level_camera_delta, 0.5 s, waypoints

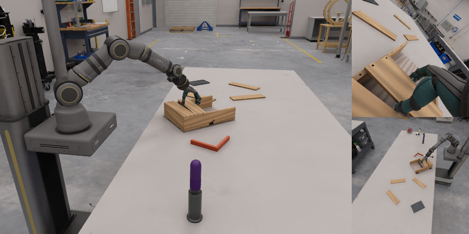R 69 518 1367, -6 100 1, 92 5 39, 63, tips 13 2 105, 18 78 106, 3 78 105. Base. Camera 607, 0 40 92, 100 1 0

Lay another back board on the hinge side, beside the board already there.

R497492507478498512503t500497500i500500500m500500500
